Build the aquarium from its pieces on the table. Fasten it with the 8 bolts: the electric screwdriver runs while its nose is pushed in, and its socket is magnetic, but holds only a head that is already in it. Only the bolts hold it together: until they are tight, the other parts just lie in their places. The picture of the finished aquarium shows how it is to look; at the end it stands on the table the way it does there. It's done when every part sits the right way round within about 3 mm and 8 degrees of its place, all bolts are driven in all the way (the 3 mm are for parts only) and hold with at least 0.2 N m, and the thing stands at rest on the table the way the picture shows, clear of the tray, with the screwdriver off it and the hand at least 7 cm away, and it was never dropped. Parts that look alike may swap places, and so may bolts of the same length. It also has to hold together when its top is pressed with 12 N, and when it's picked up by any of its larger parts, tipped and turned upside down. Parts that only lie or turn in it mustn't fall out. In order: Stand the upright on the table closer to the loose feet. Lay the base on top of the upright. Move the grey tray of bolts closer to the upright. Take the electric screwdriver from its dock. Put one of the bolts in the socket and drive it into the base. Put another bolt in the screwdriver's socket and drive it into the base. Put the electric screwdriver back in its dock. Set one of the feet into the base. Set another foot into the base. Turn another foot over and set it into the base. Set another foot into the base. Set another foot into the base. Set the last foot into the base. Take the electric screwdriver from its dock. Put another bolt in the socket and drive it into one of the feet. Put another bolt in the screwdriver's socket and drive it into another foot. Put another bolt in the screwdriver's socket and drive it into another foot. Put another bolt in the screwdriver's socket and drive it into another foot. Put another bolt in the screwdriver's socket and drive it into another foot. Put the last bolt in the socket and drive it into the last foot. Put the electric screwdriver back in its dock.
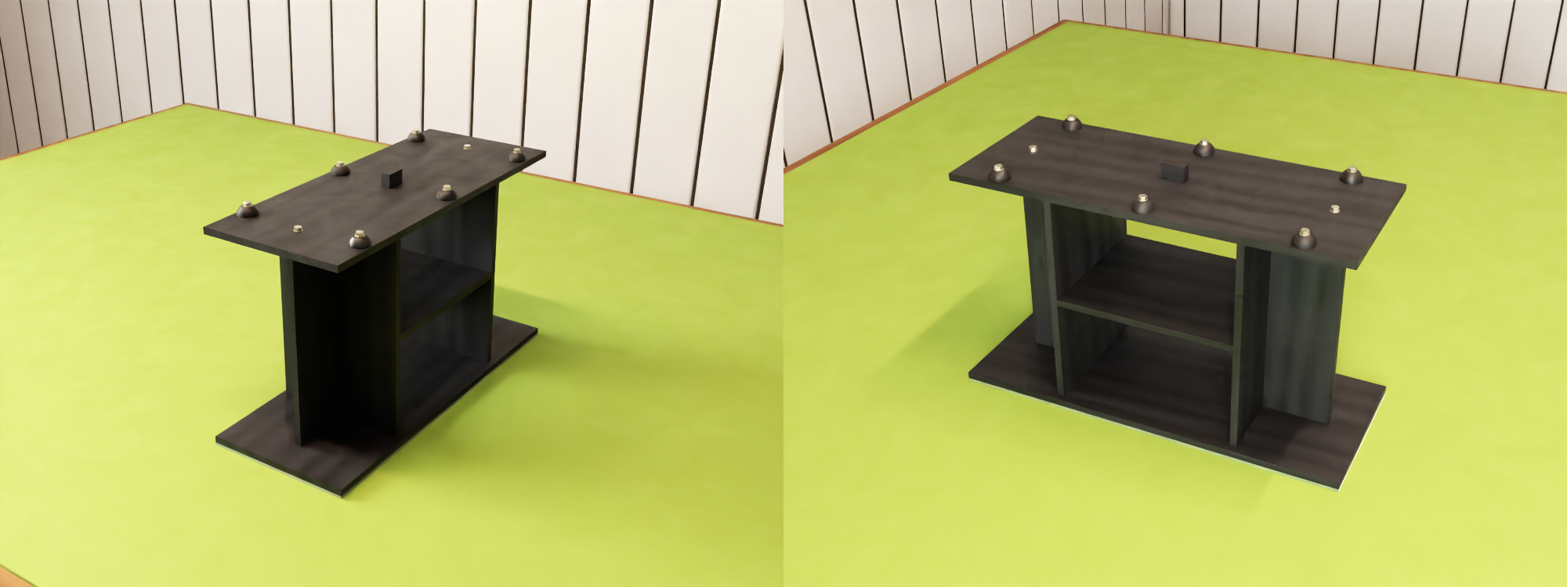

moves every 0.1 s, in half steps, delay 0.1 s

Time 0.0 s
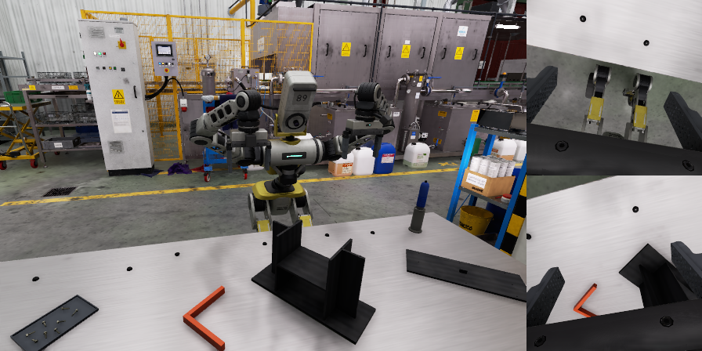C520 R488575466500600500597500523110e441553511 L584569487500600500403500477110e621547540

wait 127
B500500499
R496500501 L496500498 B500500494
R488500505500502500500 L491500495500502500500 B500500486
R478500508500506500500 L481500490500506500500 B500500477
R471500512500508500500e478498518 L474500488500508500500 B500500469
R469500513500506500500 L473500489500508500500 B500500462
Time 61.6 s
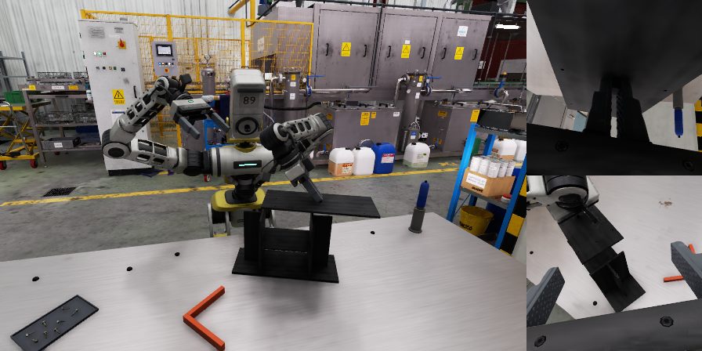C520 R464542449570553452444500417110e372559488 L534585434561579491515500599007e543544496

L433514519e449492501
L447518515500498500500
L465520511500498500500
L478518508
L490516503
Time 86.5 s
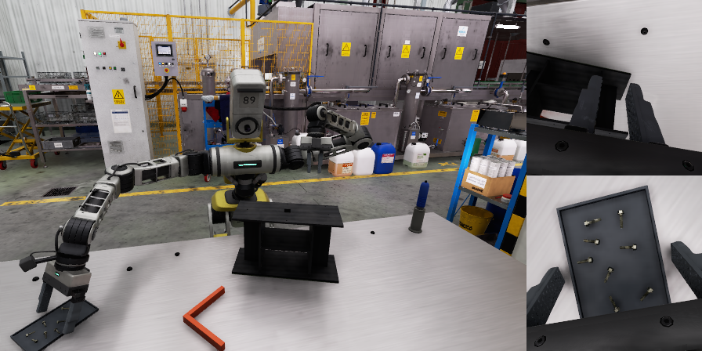C520 R375643380477589461413500549110e378586473 L547587497496594466599500488026e604565551

R500506500
hold
R500502500500500500460
R500502500500500500460
R500502500500500500460
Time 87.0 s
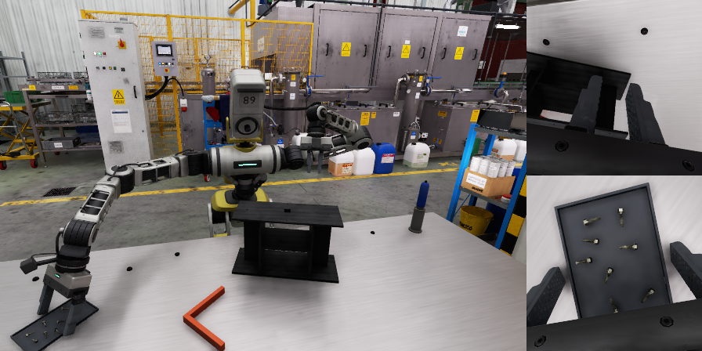C520 R375644380478589460413500549096e378586473 L547587497496594466599500488026e604565551

R500502500500500500490
R500502500500500500490
R500502500500500500490
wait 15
R500498500
R500494500
R500488500
R500482500
R502472499e500484500
R506466501
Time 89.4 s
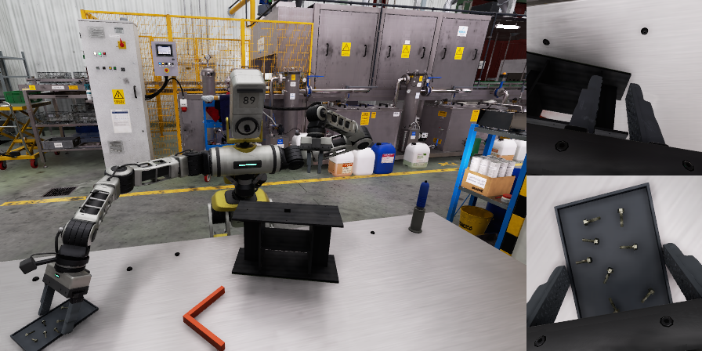C520 R374643380478589461413500549096e378585473 L547587496496594466599500488026e605564551

R511466507500496500500
R519472513500494500500
R531476518500490500500
R540484524500488500500 L501500502500500500500
R549490527502486499500
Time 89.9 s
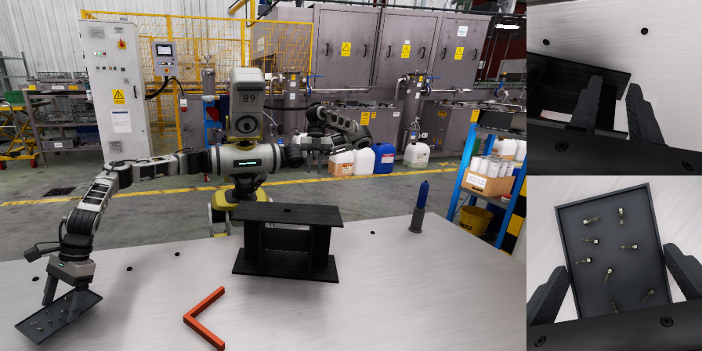C520 R380637383480590460410499544096e375583476 L547587497496594466599500488026e605564551

R555494532502482499500
R558496535502482499500
R561496535502482499500e490494513
R561496535500482500500 Le496502501
R559494537500482500500
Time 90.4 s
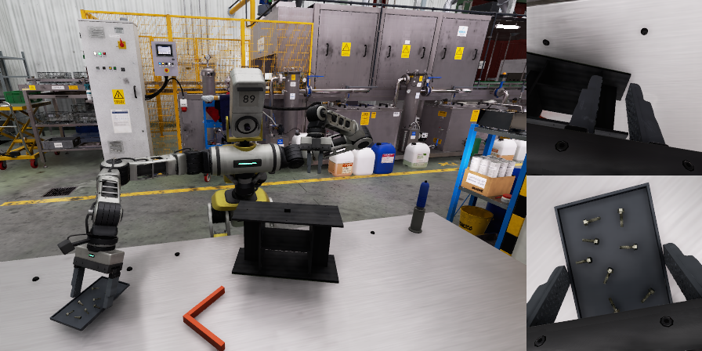C520 R395637392488590459404500528096e371582480 L547588497496594466599500488026e604565551

R558492535500482500500
R558496535502482499500
R558494535500482500500
R558494535500482500500
R558496535500480500500
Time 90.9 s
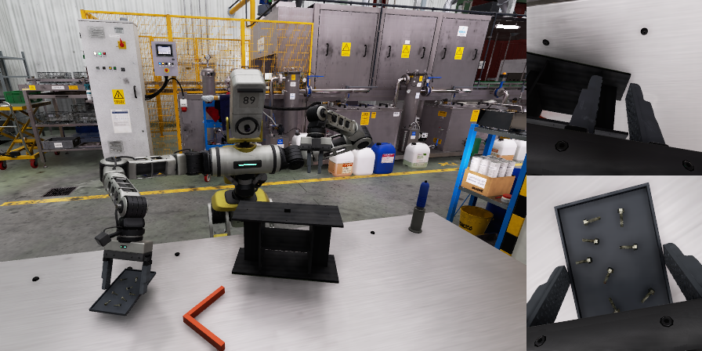C520 R411637402495591458401500511096e370581481 L547587497496594466599500488026e604564551

R558496535499480498500
R558496535497482500500
R559494537497482500500
R559494537497482500500
R558496535499482498500
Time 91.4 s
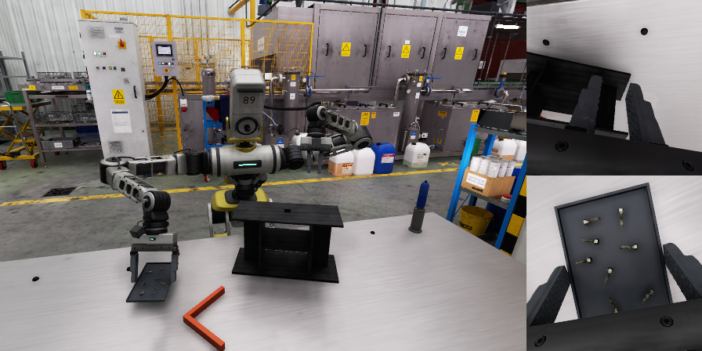C520 R428637411503590456400500493096e371582481 L547587497496594466599500488026e604564551

R555496532497484500500e511492488
R549498527497486500500
R539500525498488501500
R527504519500490500500
R517506512499494498500
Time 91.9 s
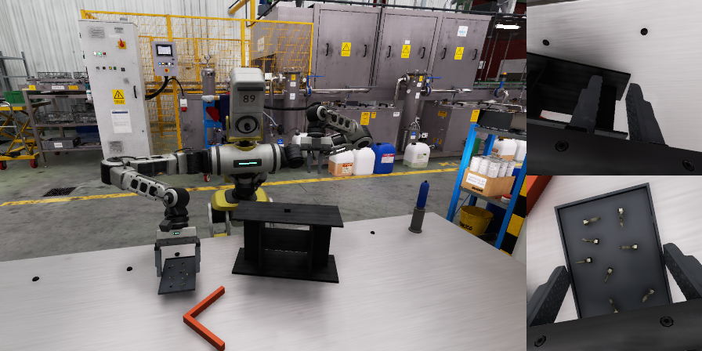C520 R441638419509589456402499479096e373581478 L547588497496594466599500488026e605564552

R511508507
R504510505
R501510502
R500508503
R500504503
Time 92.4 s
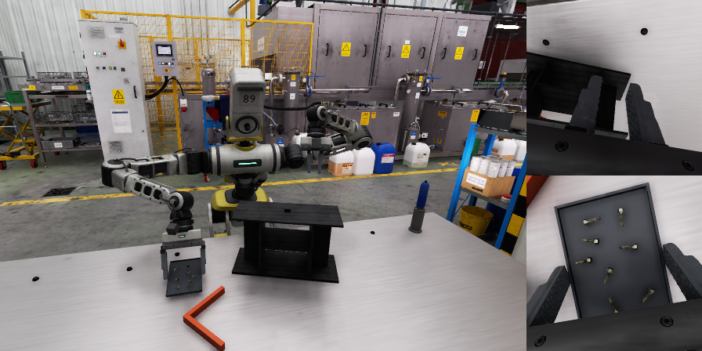C520 R443643420510589456403500478096e374582477 L547587497496594466599500488026e605564552

R498502501
hold
hold
R501500502500498500514
hold
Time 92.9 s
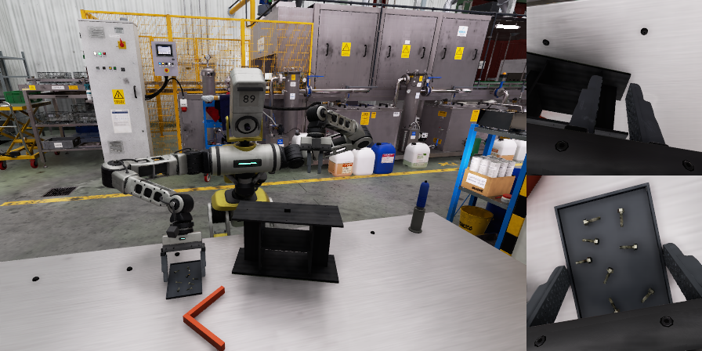C520 R442644420510589456403500478096e374583477 L547587497496594466599500488026e605564552

hold
hold
hold
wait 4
L500498500
R500496500 L500494500
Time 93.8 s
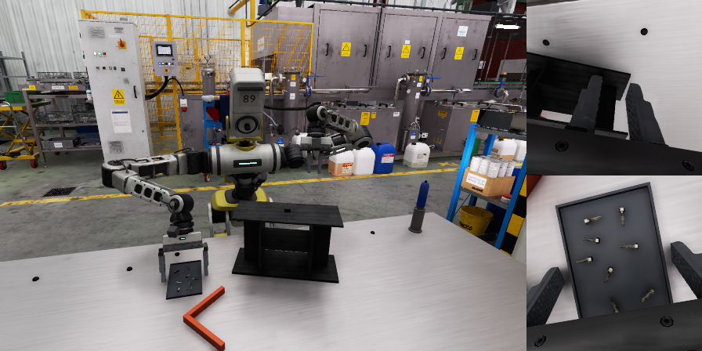C520 R443644420510589456403500477110e374583477 L547587497496594466599500488026e605564552

R500486500e500486500 L500486500e499486498
R500474500e500474500 L500476500e500474500
R500466500e500464500 L500468500e500464500
R500460500e500458500 L500460500e500456500
R500450500e500450500 L500450500e500448500
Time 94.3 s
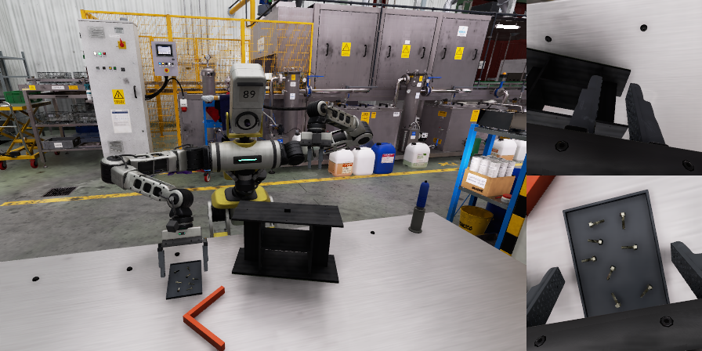C520 R443637420510589456403500477110e374575477 L547581497496594466599500488026e604556552

R500442500e500442500 L500442500e500442500
R500438500e502436499 L500436500e502436499
R500432500e502432499 L500434500e503428497
R500430500e500428497 L500430500e506424498
R500430500e499428496 L501430502e509420495
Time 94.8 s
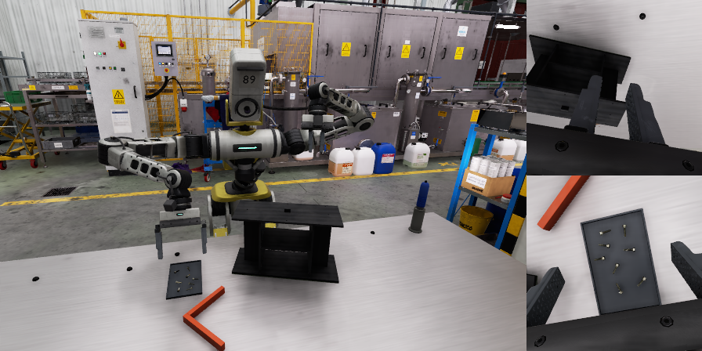C520 R443620420510589456403500477110e374557477 L547564496496594466599500488026e603539552

R500430500e499430496 L501430502e512418495
R500432500e498432494 L500434500e515416493
R500436500e496434493 L500438500e519418492
R500444500e497440490 L500444500e521422491
R500452500e495448488 L501450502e525426490
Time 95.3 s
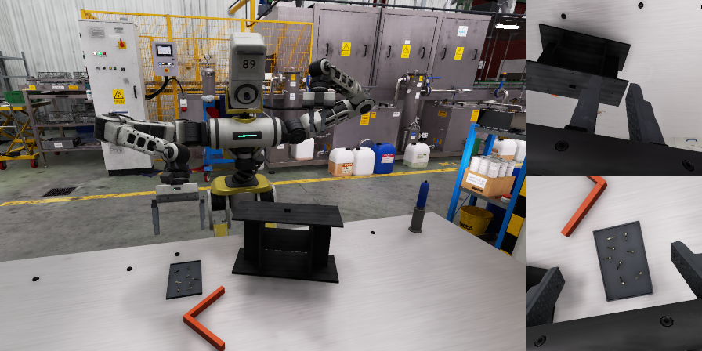C520 R443601420510589456403500477110e374539478 L547545497496594467599500488026e601523553

R500458500e495456488 L501460502e526434491
R500468500e494466489 L501470502e526442491
R500478500e494476489 L502480499e525454490
R500490500e495488491 L502490499e524466491
Le519478492
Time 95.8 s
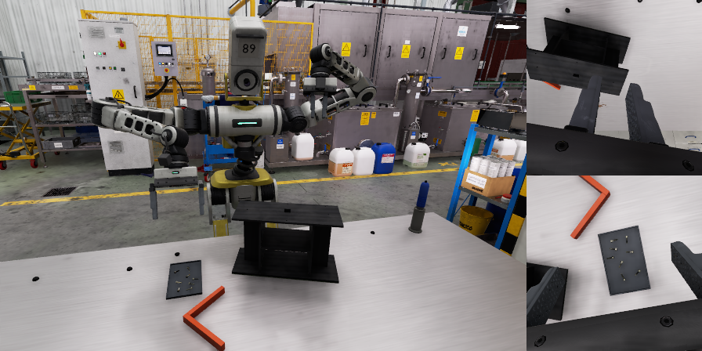C520 R443592420510589456403500477110e374531477 L547536496496594467599499488026e603514552

Re496500495 L501500502e515488493
hold
hold
hold
R500496500
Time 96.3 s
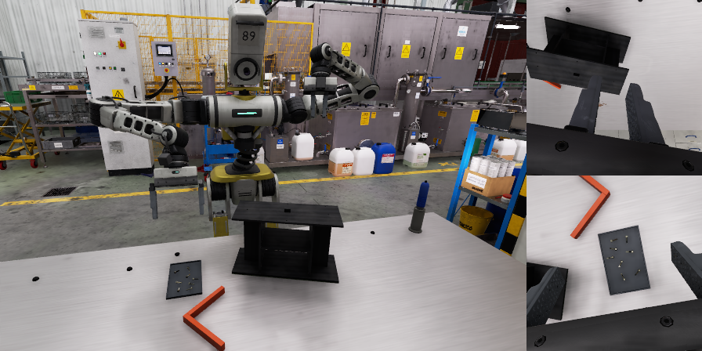C520 R443593420510589456403500477110e374531477 L547536497496594466599500488026e604513552

hold
hold
hold
hold
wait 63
R498508501503506497500 L506504495501494502500
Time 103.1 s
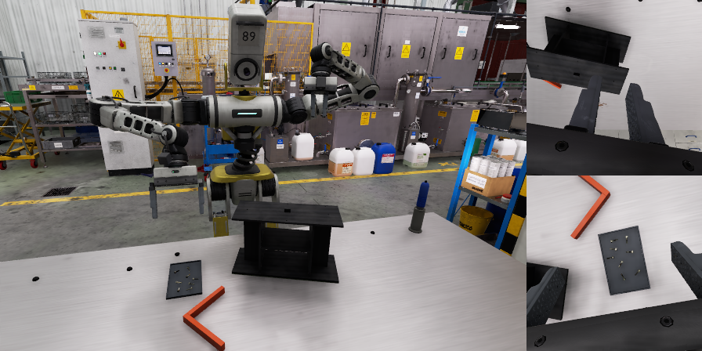C520 R443592420510589456403500477110e374531477 L547536497496594466599500488026e604513552

R497520503507512496460 L514508488504486505538
R495540507513520494460 L526512478505476509500
R491560510520530493460 L540520470505464512500
R487580516528542490460 L555528462507452515500
R485594520532552489460 L565534456510442518500
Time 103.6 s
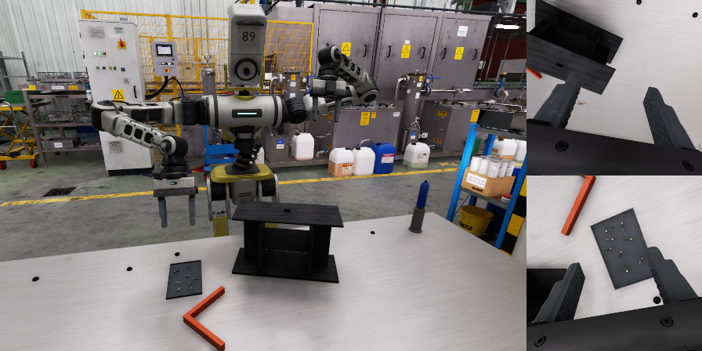C520 R441606422507595469400508502034e376536474 L556540490496595470598509516064e606517552

R484600521533556493480 L575538461510434518500e506520511
R484600521533556496500 L582540471510430518500
R483588520528552500500 L587542482510430518500
R484574516523542502500 L588546497510430515500
R491552510517530502500 L589544507512428514500
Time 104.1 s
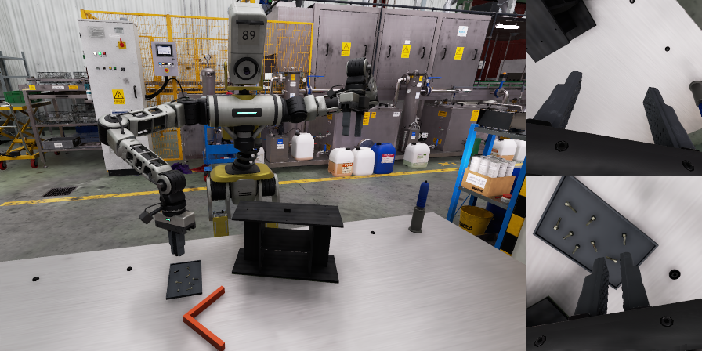C520 R436631428501600495414503552014e383546470 L578552483497597477565519574064e608525557

R494532508511520501500 L591544513512428514500
R497516505504510502500 L592544514510428512500
L592546514509428511500
R500500500500500500500 L591546515510428509500
L591546515509428508500
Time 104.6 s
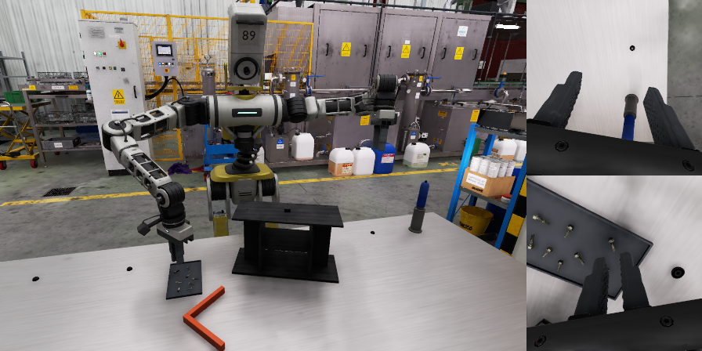C520 R435636429500600500420500560014e385548469 L604565487497599486499514599064e608532564

L592546517509428505500
L592546517509428505500
L592544514509428505500
L594544513508428504500
L592544514508430504500
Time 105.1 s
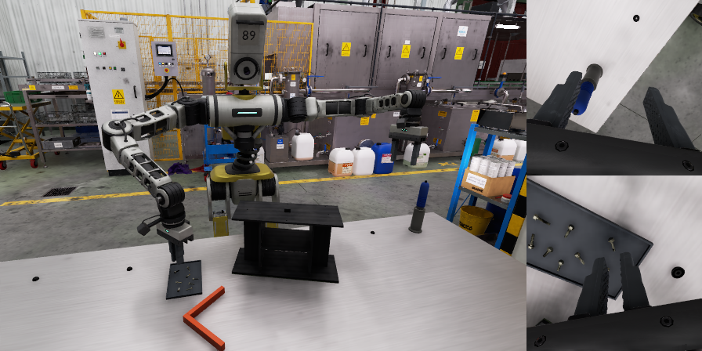C520 R435636429500600500420500560014e385548469 L630577492499600494434504575064e608534563

L587542514508434501500e503486472
L574536511507442499500
L560530507504452499500
R500502500 L544520503504466499500
L528512500502478499500
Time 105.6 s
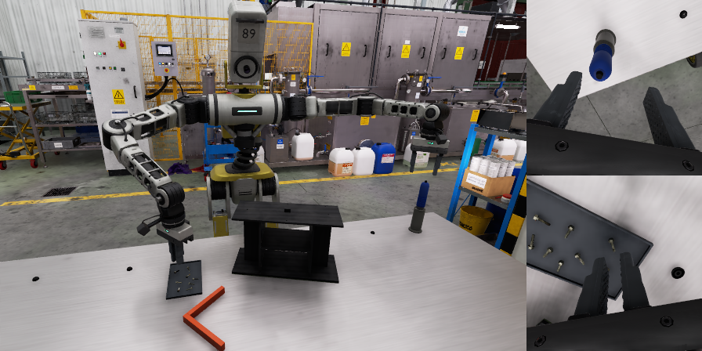C520 R435636429500600500420500560014e385547469 L648587495499600500406499533064e608531554

L514506501502488499500
hold
hold
hold
hold
hold
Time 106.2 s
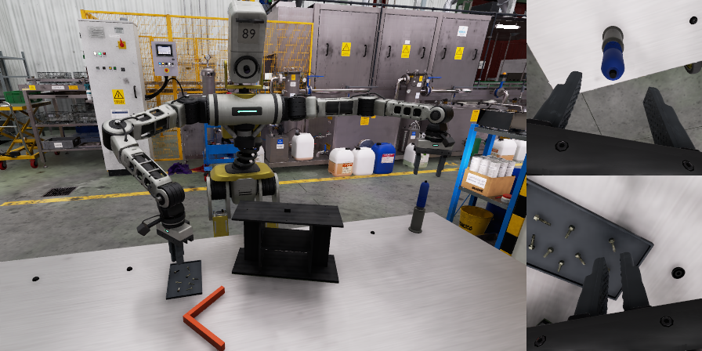C520 R435636429500600500420500560014e385547469 L650587495499600501404499529064e608531553

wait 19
R500504500 L500508497
R500512500500500500495 L502516496500500500484
R498518501500498500500 L501526494
R498520501 L499536493
R500522500 L501546494
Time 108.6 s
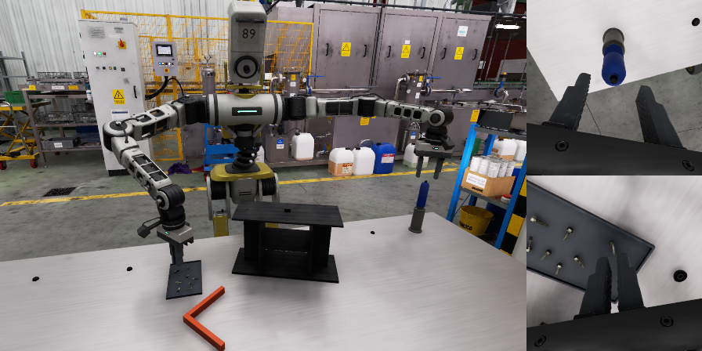C520 R435638429500600500419500559008e386549469 L650592494499600501404499529048e608532551

R500520500 L502552496
R500516500 L500554497
R500512500 L499552498
R500510500 L500548500
R500508500 L500540500
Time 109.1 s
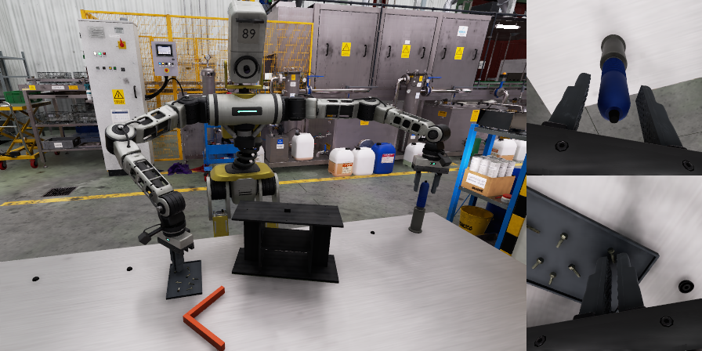C520 R435643429500600500419500559008e387551468 L650606493499600501404499528048e608536548

R500506500 L500528500
R500504500 L500518500
L500508500
hold
hold
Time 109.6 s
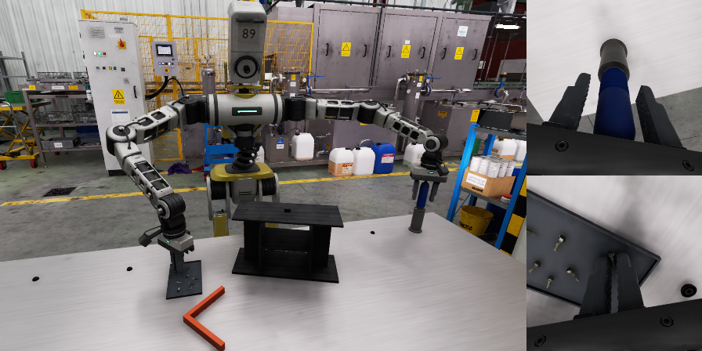C520 R435644429500600500419500559008e388552468 L650612493499600501404499529048e608537547

R500500500500500500492 L500500500500500500460
L500500500500500500460
L500500500500500500463
hold
hold
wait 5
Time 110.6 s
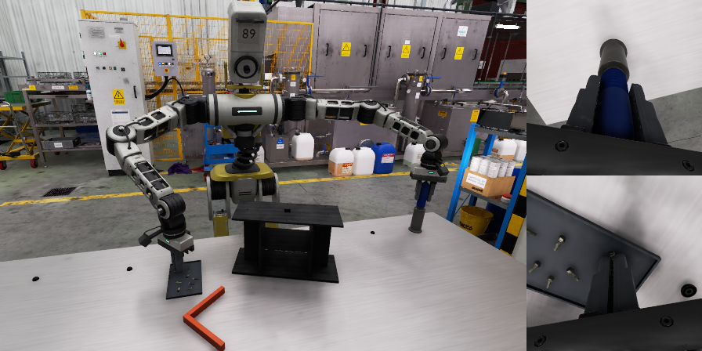C520 R435644429500600500419500559002e388552468 L650612493499600501404499528030e608537547

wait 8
L500498500
R500494500 L500494500
R501486502500498500500 L500486500
R504474502499494498500 L500474500
R510464502500490497500 L500462500
R521450503499482496500 L498452501
R532438507498472491500 L500448500
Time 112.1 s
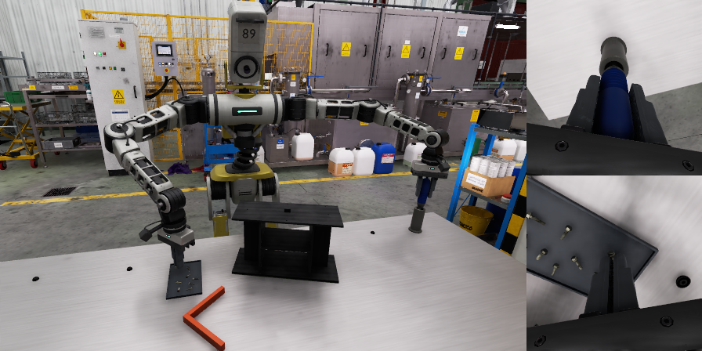C520 R437637429501600500416501554002e385548469 L650606493499600501404499529030e608535550

R542428509495462488500e487466503 L500444500
R553422511493452485500 L500442500
R560418513490446485500 L500440500
R561418511487446485500 L499440498
R563418513487446485500 L492444496
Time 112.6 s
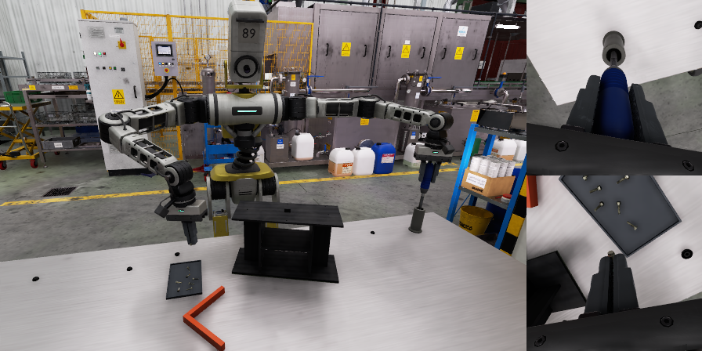C520 R451616432514599496402515514002e383540469 L650590493499600501404499529030e608532551

R562420516484444484500 L482448491500500503500
R564420514482444484500e506472495 L467454483501500507500e498482491
R566424513480446485500 L453462474503500510500
R570436515478446487500 L435470466503502513500
R577452517477448488500 L421478459504500517500
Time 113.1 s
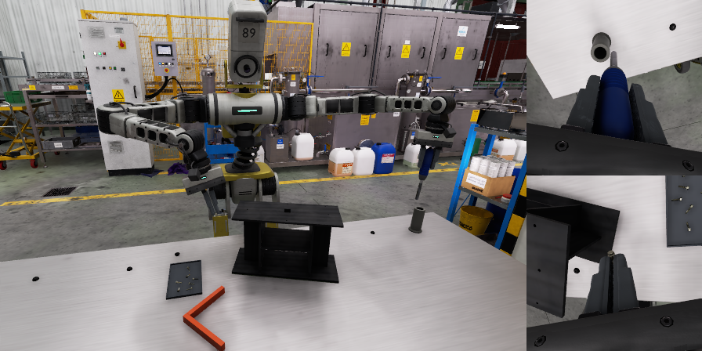C520 R469594436532594491412525459002e385534467 L642577489494600502404493528030e608528549

R585468518474448488500 L409482453505500519500
R592484520473448489500 L405484452505500519500
R596500522471450487500e552506475 L404484450505500519500e492486462
R596510522470452489500 L402482448505500519500
R588512521471458490500 L402482448504500520500
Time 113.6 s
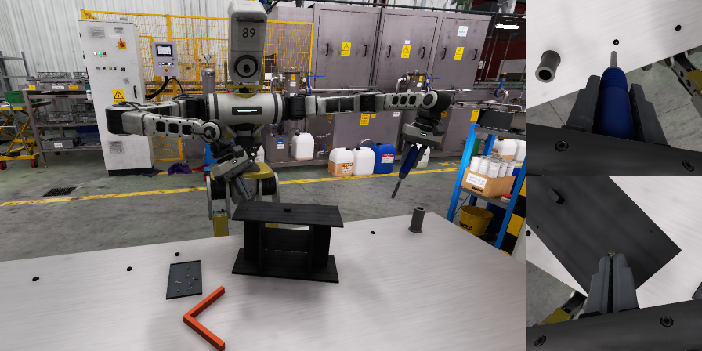C520 R494589441547587487447516417002e399535461 L616573476476597507407475528030e606526539

R578514518474464491500 L402484448504500520500
R560516513479472494500 L405484449505500519500e482490450
R542518509486480496500 L405482449505500519500
R524518506492488496500 L405482449504500520500
R511516504496496498500 L405484449504500520500
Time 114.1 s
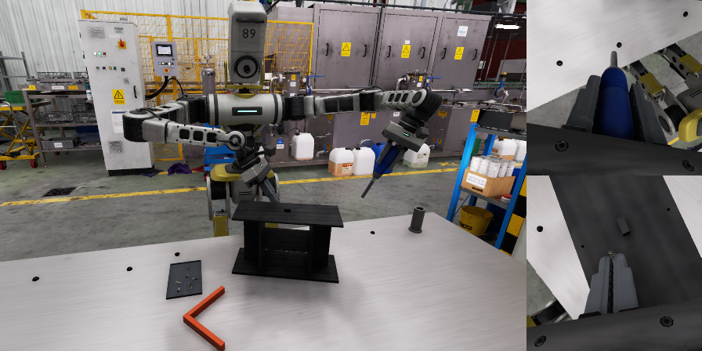C520 R511593445556582485473501404002e409540458 L590568461459591512413458526030e601524525

R503514500 L407484450504500520500e471496446
R500512500500500500500e500500500 L407488450505500519500
R499508498 L407492450505498519500
R500506500 L407498450504500520500
R498506501500500500500 L411508452504500517500
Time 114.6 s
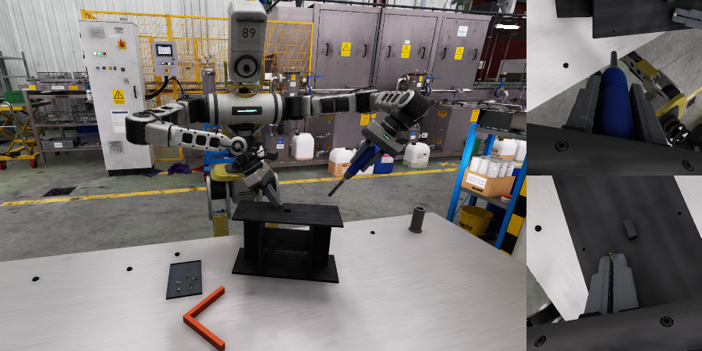C520 R512596445557581485474500403002e409540458 L563566447443581516423441523030e592525509

L418510454504500517500
L430510462503500516500
L444510471502498512500
L462508479502498509500
L477506488
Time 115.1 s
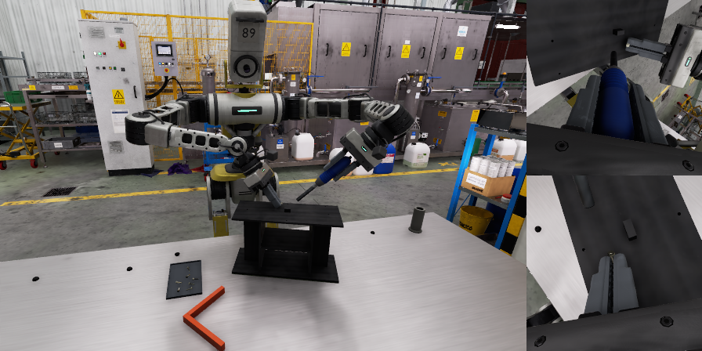C520 R512596445557581484474500403002e409540458 L544568437432572518432430521030e583530499

L488502495
hold
L500498500501500502500
hold
hold
